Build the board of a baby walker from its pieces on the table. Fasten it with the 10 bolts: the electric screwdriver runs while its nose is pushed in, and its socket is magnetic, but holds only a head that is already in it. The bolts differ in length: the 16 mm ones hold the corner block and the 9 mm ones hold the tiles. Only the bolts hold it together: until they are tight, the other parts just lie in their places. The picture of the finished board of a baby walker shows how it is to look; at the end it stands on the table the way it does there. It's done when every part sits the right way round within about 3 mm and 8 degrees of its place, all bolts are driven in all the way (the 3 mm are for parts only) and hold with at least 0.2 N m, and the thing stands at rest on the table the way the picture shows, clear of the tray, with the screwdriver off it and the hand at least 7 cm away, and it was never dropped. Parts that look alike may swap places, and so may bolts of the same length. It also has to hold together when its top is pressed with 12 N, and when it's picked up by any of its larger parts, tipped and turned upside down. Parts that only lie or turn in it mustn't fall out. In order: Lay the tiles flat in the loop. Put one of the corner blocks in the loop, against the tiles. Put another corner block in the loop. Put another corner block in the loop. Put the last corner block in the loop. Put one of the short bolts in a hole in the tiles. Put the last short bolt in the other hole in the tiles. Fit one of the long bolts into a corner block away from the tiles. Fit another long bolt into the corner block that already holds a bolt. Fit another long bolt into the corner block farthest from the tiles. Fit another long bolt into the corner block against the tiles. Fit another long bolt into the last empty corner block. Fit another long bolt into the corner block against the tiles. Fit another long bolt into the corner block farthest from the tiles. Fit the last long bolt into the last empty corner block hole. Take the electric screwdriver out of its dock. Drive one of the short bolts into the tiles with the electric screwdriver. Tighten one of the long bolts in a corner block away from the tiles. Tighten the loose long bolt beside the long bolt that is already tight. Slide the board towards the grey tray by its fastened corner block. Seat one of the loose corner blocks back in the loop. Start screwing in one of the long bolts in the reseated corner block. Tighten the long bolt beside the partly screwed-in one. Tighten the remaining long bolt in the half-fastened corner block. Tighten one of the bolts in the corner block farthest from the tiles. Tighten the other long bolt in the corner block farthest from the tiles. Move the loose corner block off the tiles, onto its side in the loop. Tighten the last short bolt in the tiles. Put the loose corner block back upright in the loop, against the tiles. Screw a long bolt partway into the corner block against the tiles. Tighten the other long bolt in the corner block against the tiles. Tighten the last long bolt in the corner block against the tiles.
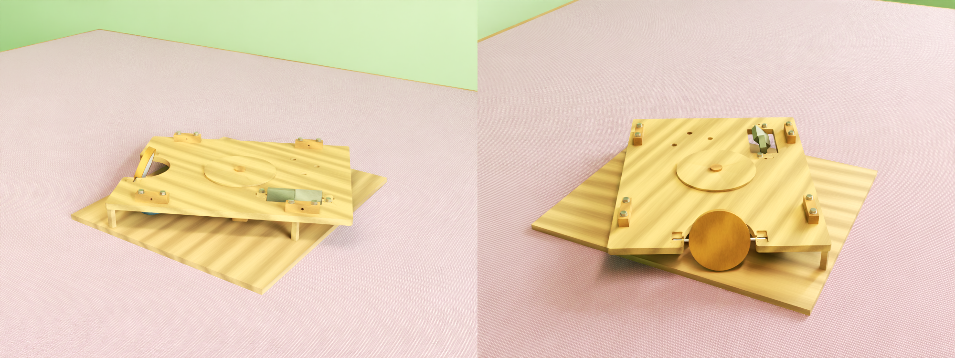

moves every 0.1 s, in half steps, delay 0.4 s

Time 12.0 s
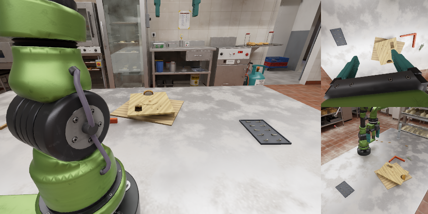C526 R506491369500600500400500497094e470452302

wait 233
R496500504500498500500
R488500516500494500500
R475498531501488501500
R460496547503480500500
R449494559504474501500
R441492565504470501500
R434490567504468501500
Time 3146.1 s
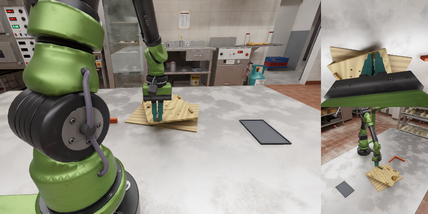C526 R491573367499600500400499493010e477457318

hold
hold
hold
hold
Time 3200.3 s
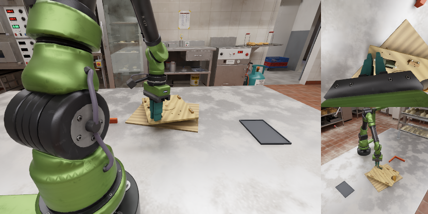C526 R490573367496600497437500578012e474458320

R503500497500464500500
R503500497500464500500
R501500499500462500500
R501500499500462500500
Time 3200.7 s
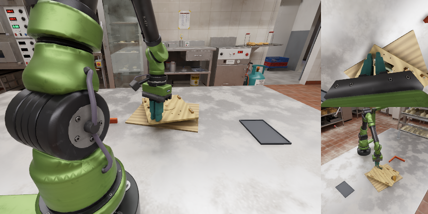C526 R490573367497600496418500557012e475458320

R503500500500462500500
R503500500500462500500
R504500501500464500500
R501500501500468500500
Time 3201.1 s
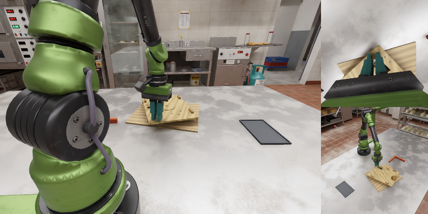C526 R491573367498600495406500533012e476458320

R500500500500474500500
R500500500500484500500
hold
R500500500
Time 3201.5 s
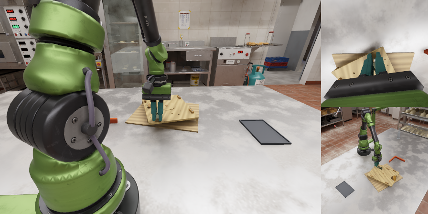C526 R491573366499600495400500505012e477458319

R500500500500500500500
hold
R500500500
hold
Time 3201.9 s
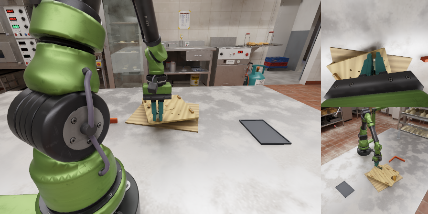C526 R491573367500600495400500492012e477458319

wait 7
R500500500500500500497
hold
R500500500500500500508
hold
R500500500500500500497
hold
R500500500500500500497
hold
R499500499500500500497
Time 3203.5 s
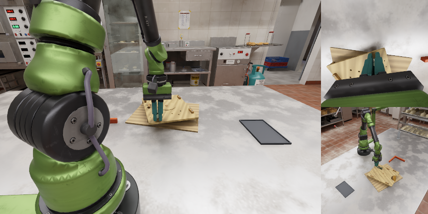C526 R491573367500600495400500492010e477458319

hold
R500500500
R500502500500500500508
R500502500500502500500
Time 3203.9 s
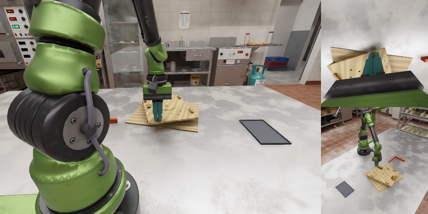C526 R492573367500600495400500493005e477458319

R500502500500510500508
R500502500500518500500
R499502499500528500500
R499502499500536500500
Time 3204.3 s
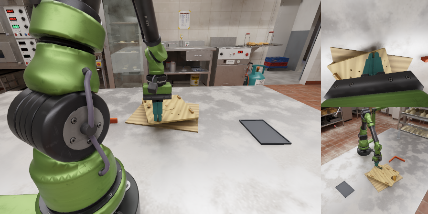C526 R492573367500600495400500493005e477458319

R499502499500538500500
R499500499500538500500
R499500499500538500500
R497500500497538500500
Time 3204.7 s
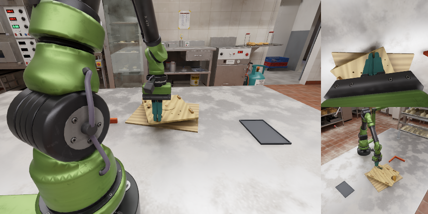C526 R491573367499600495400500508005e477458319

R497500500497540500500
R497500500500538500500
R499500501500538500500
R499500501500538500500
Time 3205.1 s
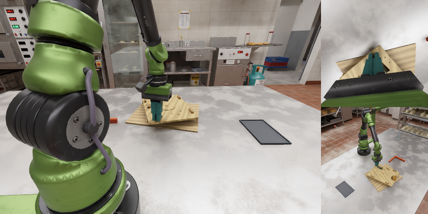C526 R491573367498600496406500535005e476458319

R499500501500538500500
R499500501500538500500
R500502500500538500500
R500502500500536500500
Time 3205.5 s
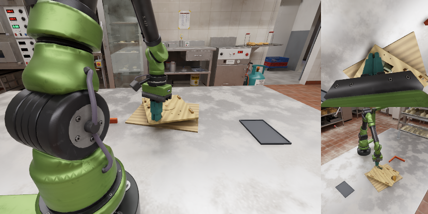C526 R490573367496600496420500560005e475458320

R499502501499536499500
R500502503499538499500
R500502503500538500500
R500502503500534500500
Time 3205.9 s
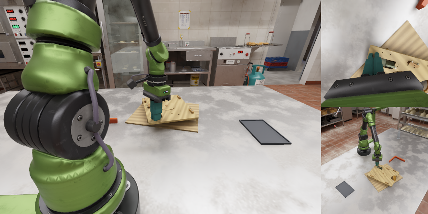C526 R490573367495600497437499578005e474458320

R501502501500528500500
R501502501500518500514
R501502501500508500507
hold
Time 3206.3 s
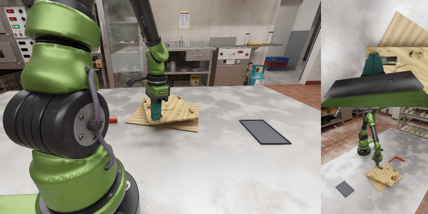C526 R489573368495600498464500593005e473458321

hold
hold
hold
R501500499500496500500
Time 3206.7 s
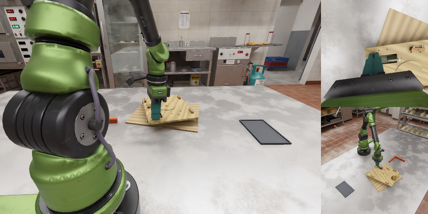C526 R489573368494600499475500597005e472458321

R501500499500490500500
R501500499500482500500
R500500497501472499500
R500500497501464499500
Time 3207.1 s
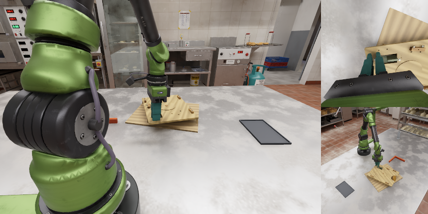C526 R489573368494600499475500597012e472458321

R500498497500462500500
R501498499499462499500
R501498499500462500500
R501500499500462500500
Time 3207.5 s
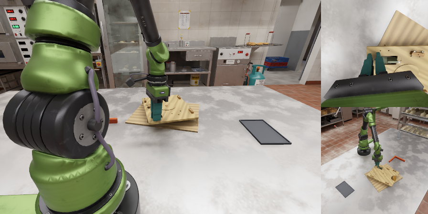C526 R490573368495600498460499591012e473458321

R503500497500462500500
R503500497500464500500
R503500497500464500500
R501502499500462500500
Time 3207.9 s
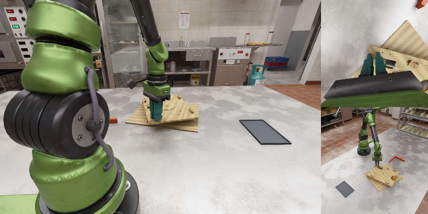C526 R490573367496600497438500579012e474458320

R504502498500462500500
R504500498500462500500
R503500500500464500500
R503500500500464500500
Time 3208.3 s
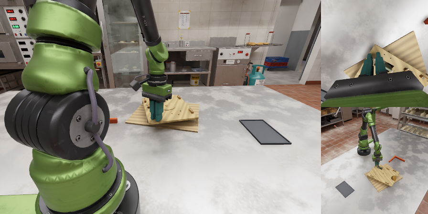C526 R490573367497600496417500556012e475458320

R503500500500462500500
R501500499500462500500
R503500500500464500500
R503500500500466500500
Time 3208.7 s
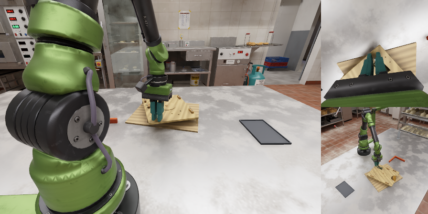C526 R491573367498600495405500531012e476458320

R503500500500472500500
R503500500500482500500
R500500500500492500500
hold
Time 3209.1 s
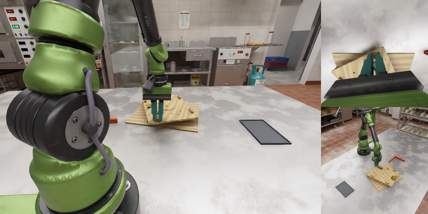C526 R492573367499600495400500504012e477458319

hold
R500500500
hold
hold
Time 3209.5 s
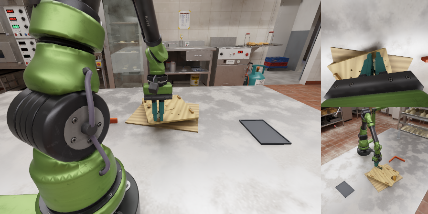C526 R492573366500600495400499492012e477458319

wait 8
R500500500500500500497
R500500500500500500508
hold
R500500500500500500497
hold
R500500500500500500497
hold
R501500501500500500497
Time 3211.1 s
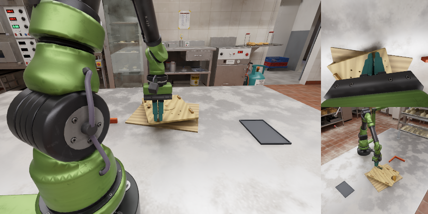C526 R492573366500600495400499492009e477458319

hold
hold
R500500500501502499508
R500500500501510499500
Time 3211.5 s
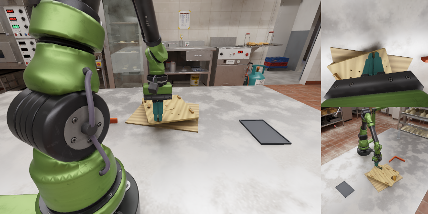C526 R492573366500600495400499492005e477458319

R499500499500520500508
R497500500500528500500
R497500500500534500500
R497500500500538500500
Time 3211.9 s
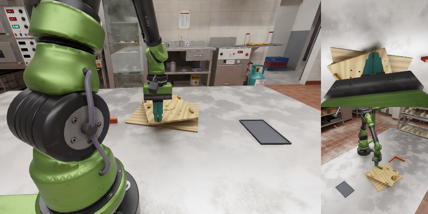C526 R492573366500600495400499493005e477458319

R496500502499538501500
R497500500500538500500
R497498500500538500500
R499498501500538500500
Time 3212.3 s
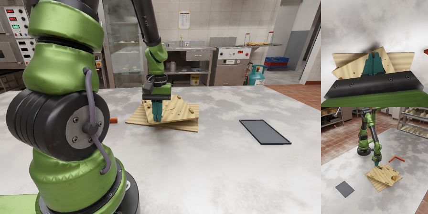C526 R491573366499600495401500512005e476458319

R499500501500538500500
R500500503500536500500
R500500503500536500500
R499500501500538500500
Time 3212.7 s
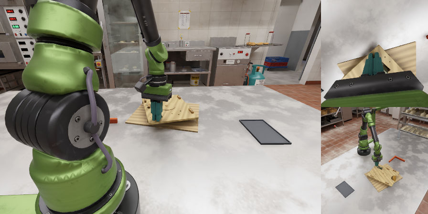C526 R491573367498600496408500539005e475458320

R499500501500538500500e501500499
R499500501500538500500
R499500501499538499500
R499500501499536499500
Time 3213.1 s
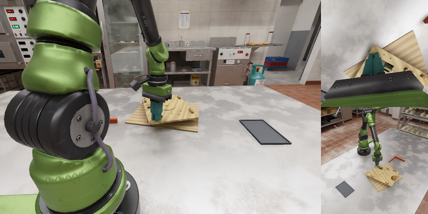C526 R490573367496600496422499563005e474458320

R499500501500536500500
R499500501500538500500
R499500501500536500500
R499500501500528500500
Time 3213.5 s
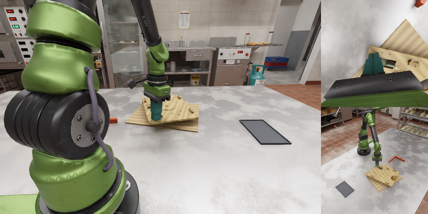C526 R490573367495600497443500582005e474458320

R500500500500518500514
R499500499500508500507
hold
hold
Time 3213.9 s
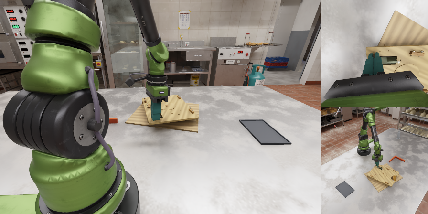C526 R489573368495600498467500594005e473458321

R500500500500496500500
R503500500500490500500
R503500500500480500500
R501500499500470500500
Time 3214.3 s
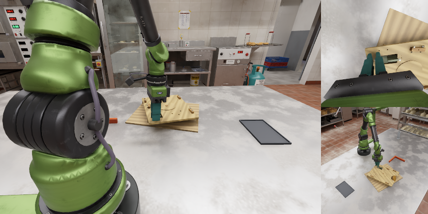C526 R489573368495600499475500597012e472457321

R500500497500464500500
R503500497500464500500
R503498497500462500500
R503500497500462500500
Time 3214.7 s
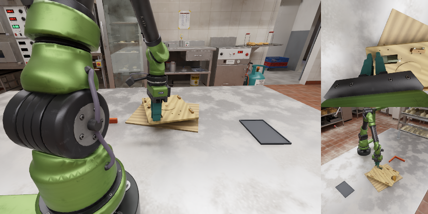C526 R490573368495600499468500595012e473458321

R503500497500462500500
R501500499500462500500
R501500501500464500500
R501500501500464500500
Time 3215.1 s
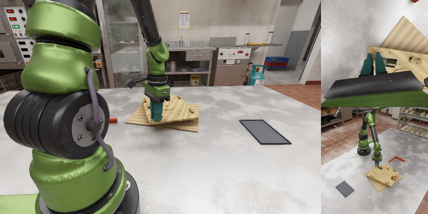C526 R490573367495600497444500583012e474458320

R501500499500462500500
R503500497500462500500
R504500498500464500500
R504500498500464500500
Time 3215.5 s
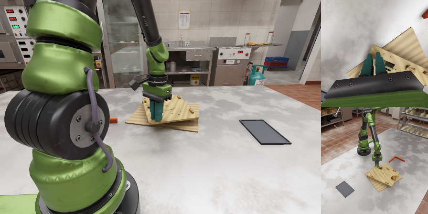C526 R490573367496600496423499564012e475458320

R504500498500462500500
R503500497500462500500
R501500499500462500500
R501500499500462500500
